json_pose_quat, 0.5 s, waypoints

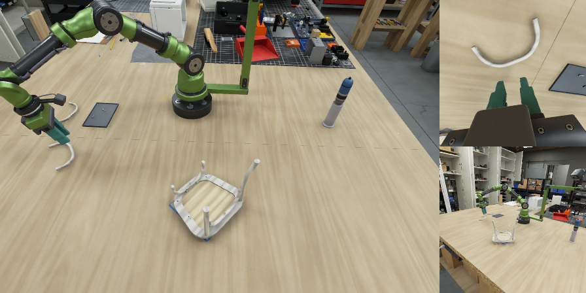R 286 -393 82, -12 22 -97, -91 -40 2, 26. Camera 835 110 656, -68 1 -73, -2 100 3
{"arm": {"position": [0.286, -0.393, 0.082], "rotation": [0.059, -0.831, 0.543, 0.108], "gripper": 0.026}}

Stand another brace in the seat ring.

{"arm": {"position": [0.260, -0.472, 0.065], "rotation": [0.078, -0.877, 0.450, 0.152]}}
